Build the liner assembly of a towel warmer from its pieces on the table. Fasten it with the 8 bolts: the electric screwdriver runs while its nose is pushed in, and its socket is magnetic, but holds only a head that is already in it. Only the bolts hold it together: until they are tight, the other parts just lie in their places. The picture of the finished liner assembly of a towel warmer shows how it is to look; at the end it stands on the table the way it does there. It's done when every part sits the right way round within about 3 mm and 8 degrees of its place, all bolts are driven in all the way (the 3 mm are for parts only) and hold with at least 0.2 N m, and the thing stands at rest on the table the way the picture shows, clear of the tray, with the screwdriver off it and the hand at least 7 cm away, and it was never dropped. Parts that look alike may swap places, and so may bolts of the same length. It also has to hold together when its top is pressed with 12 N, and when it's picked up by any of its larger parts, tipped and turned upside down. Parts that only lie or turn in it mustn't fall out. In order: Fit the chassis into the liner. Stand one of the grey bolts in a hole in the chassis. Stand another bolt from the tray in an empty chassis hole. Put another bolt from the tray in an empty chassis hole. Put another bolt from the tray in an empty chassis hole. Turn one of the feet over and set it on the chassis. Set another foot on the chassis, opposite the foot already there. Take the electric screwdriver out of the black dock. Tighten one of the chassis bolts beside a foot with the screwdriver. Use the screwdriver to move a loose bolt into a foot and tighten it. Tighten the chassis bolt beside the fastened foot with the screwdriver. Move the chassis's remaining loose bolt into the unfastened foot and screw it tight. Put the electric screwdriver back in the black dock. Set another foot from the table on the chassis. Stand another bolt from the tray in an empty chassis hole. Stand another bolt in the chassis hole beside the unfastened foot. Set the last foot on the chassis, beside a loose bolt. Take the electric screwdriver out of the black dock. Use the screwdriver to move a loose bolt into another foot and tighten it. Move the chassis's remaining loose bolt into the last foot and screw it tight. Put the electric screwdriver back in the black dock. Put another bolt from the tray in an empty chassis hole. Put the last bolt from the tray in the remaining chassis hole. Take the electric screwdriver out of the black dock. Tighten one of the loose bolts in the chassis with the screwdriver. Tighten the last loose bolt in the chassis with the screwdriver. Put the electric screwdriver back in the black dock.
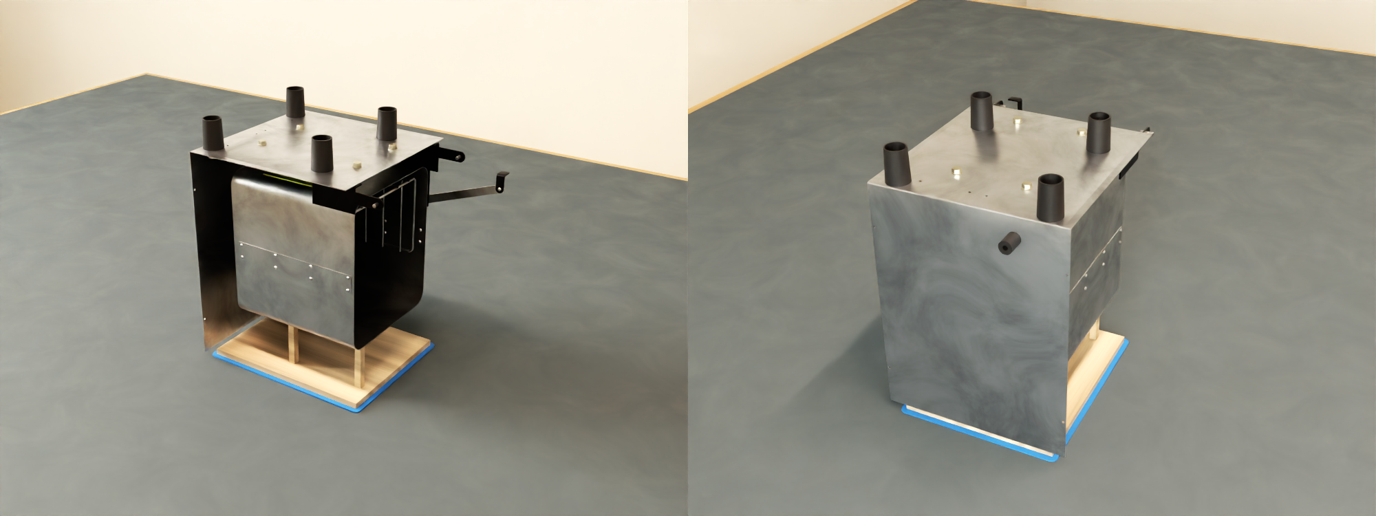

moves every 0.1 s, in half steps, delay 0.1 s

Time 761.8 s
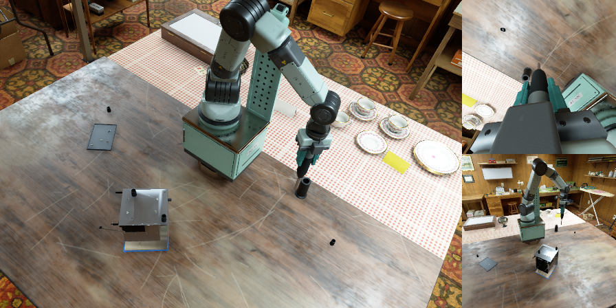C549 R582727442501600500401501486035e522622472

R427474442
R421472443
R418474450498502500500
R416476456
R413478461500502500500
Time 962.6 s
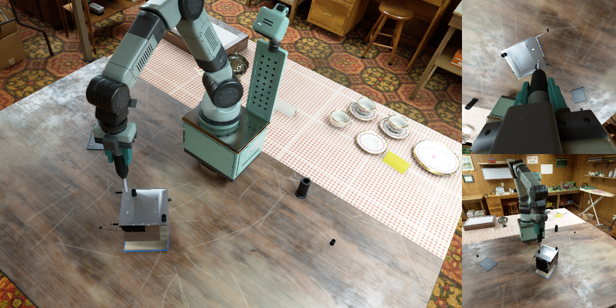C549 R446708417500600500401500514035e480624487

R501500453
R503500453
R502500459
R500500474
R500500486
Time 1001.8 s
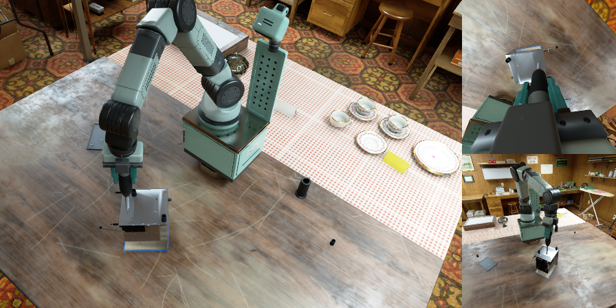C549 R450712405495600502401496488035e476628478

R524488498497500492500
R542494494
R557500489
R563502488
R565502490
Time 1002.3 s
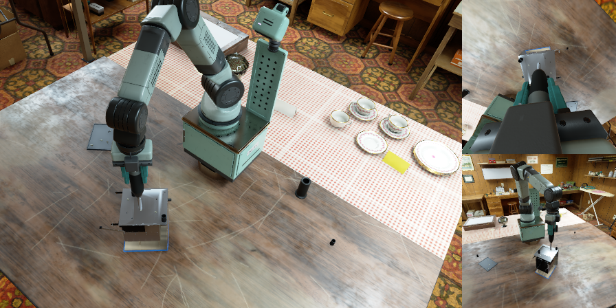C549 R460711404500600500401500488035e478627479

R563500488
R553498490
R542498494
R528498496
R514498498
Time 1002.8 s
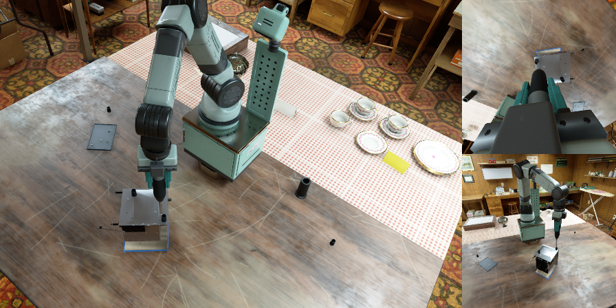C549 R475711402500600500401500488035e484625478

R506498499
hold
R500498500
hold
hold
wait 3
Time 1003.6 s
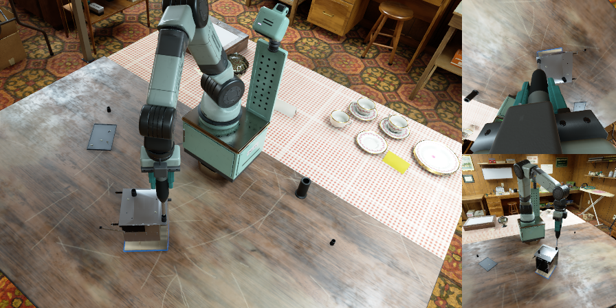C549 R476711402500600500401500488035e485625478

hold
hold
hold
hold
hold
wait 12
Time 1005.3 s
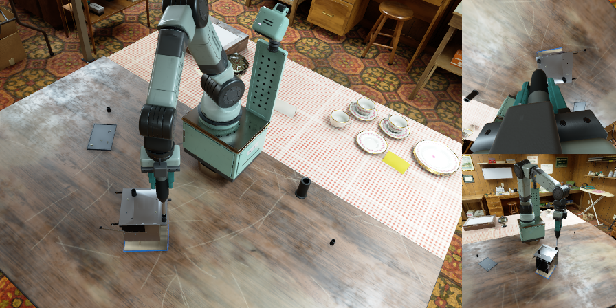C549 R476711402500600500401500488035e485625478

hold
hold
hold
hold
hold
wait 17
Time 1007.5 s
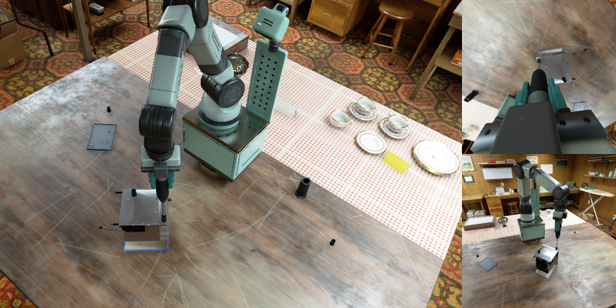C549 R476711402500600500401500488035e485625478

hold
hold
hold
hold
hold
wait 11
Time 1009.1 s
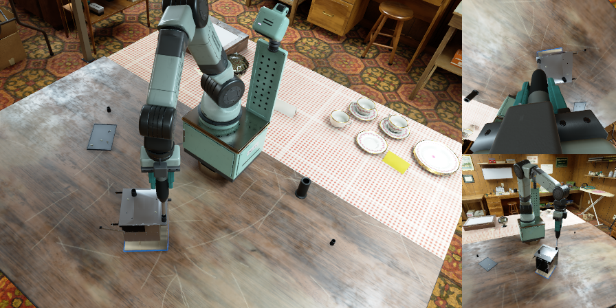C549 R476711402500600500401500488035e485625478

hold
hold
hold
hold
hold
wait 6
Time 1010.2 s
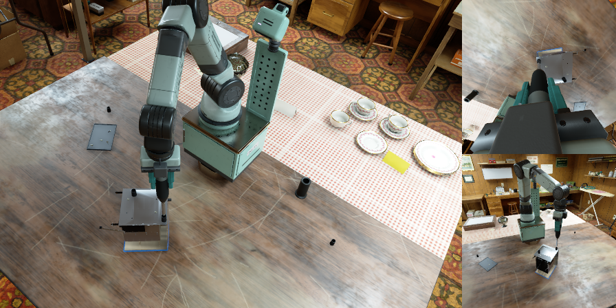C549 R476711402500600500401500488035e485625478

hold
hold
hold
hold
hold
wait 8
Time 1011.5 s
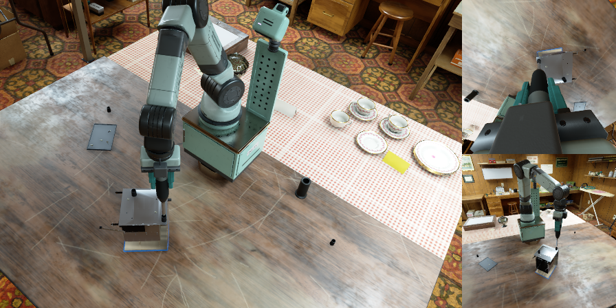C549 R476711402500600500401500488035e485625478

hold
hold
hold
hold
hold
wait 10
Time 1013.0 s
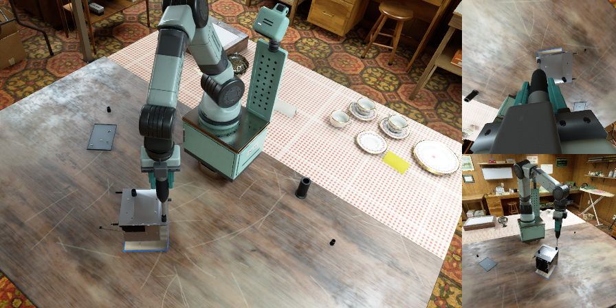C549 R476711402500600500401500488035e485625478

hold
hold
hold
hold
hold
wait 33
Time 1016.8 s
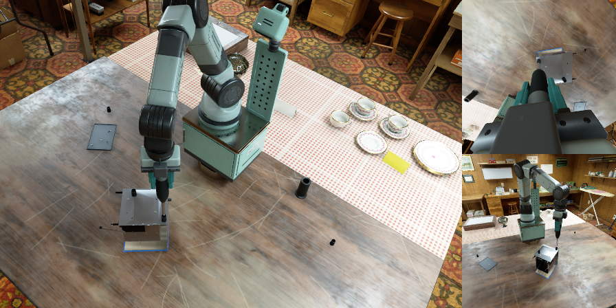C549 R476711402500600500401500488035e485625478

hold
hold
hold
hold
hold
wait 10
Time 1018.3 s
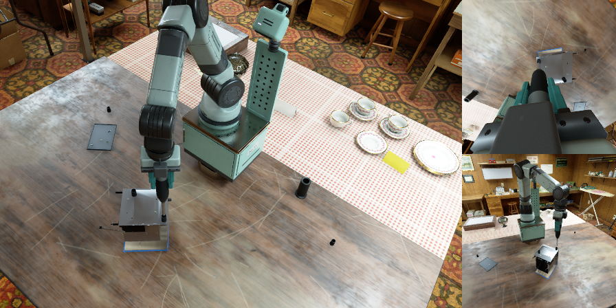C549 R476711402500600500401500488035e485625478

hold
hold
hold
hold
hold
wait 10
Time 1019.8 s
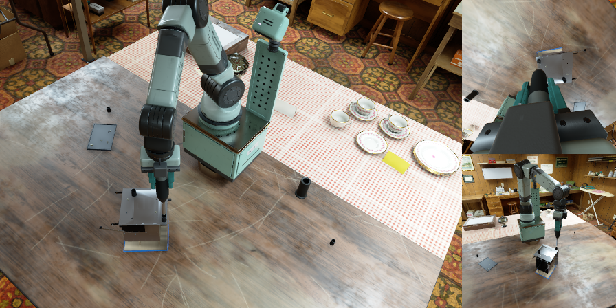C549 R476711402500600500401500488035e485625478

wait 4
R500500500
R498506500
R498512500
R498512500500500498500
R498508500
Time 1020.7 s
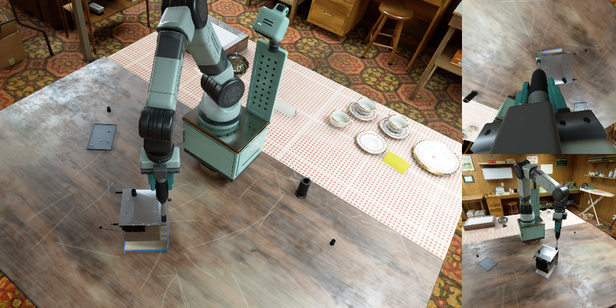C549 R476713402500600500401500488035e484625477

hold
hold
hold
hold
hold
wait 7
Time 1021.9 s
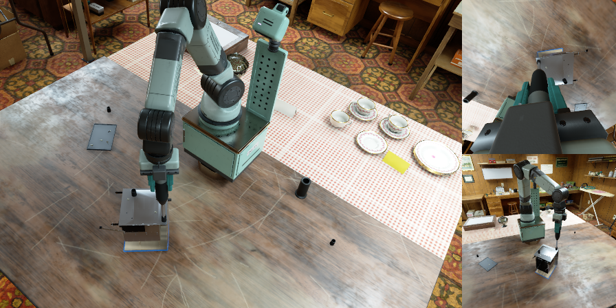C549 R475714402501600500401501488035e484626477

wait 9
R500498500
R500502500
R500508500
R500510500
R502508500
R502508500
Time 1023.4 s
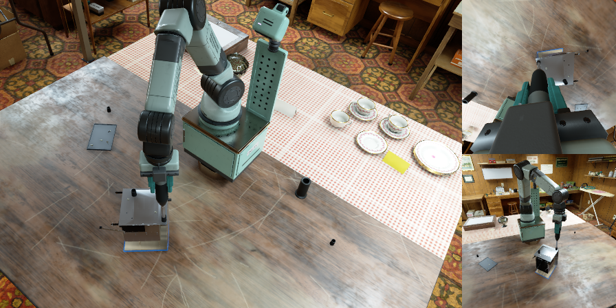C549 R475716402501600500401501488035e483626477

R500508500
R498506502
hold
R500502500
R500502500
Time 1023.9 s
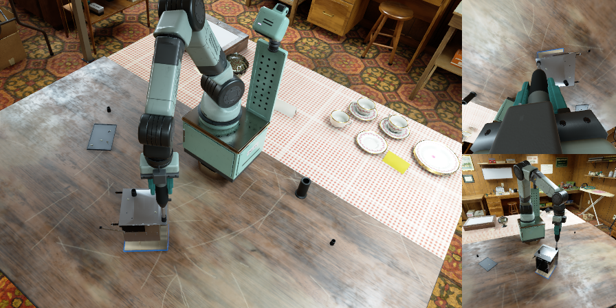C549 R475718402501600500401501488035e483626476

hold
hold
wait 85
R500500500
hold
R500500500
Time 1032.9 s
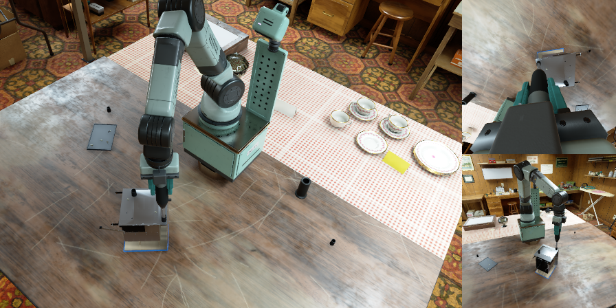C549 R475719402501600500401501488035e483626476

R500500500
R500500500
R500502500
hold
R500504500
hold
R500504500
R500504500
R500506500
hold
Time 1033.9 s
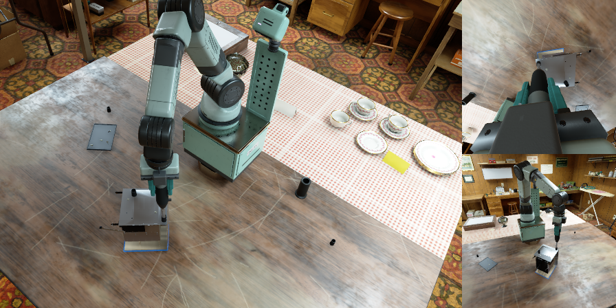C549 R475719402501600500401501488035e482627475

hold
hold
hold
hold
hold
